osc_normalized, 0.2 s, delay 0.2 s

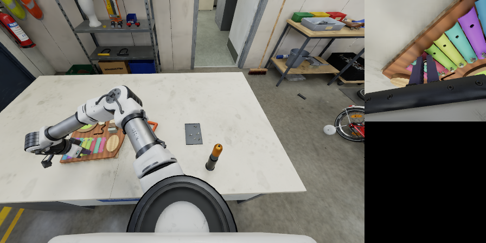R 549 489 46, 29 -12 -95, 39 92 0, 8. Base. Head 0 52. Camera 245 0 685, 62 0 -79, 0 -100 0

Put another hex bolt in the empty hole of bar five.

[0.001, 0.000, 0.031, 0.000, 0.000, 0.000, 0.75, 0.000, 0.000, 0.000, 0.000, 0.000]
